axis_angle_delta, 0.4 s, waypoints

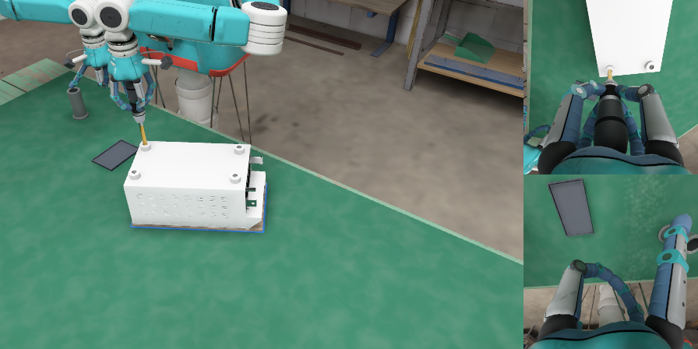R 320 -57 156, 0 0 -100, -82 -57 0, 0, tips 0 -5 111, 91 0 113, 0 5 110, -94 0 111. L 467 197 261, 0 2 -100, 42 91 2, 22, tips 0 17 122, 18 0 122, 0 -18 122, -17 0 122. Base. Camera 1129 886 848, -66 -36 -66, -48 87 0

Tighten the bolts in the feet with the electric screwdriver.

right position: 0.0 0.0 0.0; thumb: 0.0 0.0 0.0; index: 0.4 0.0 -0.3; middle: 0.0 0.0 0.0; ring: 0.0 0.0 0.0
left position: -0.1 0.0 -0.5; rotation: 0.27 0.95 0.13 0.2; gripper: 0.7; thumb: 0.0 -2.6 -1.7; index: -3.7 0.0 -3.0; middle: 0.2 3.5 -2.6; ring: 3.5 0.0 -2.6
base: 0.0 0.0 0.0
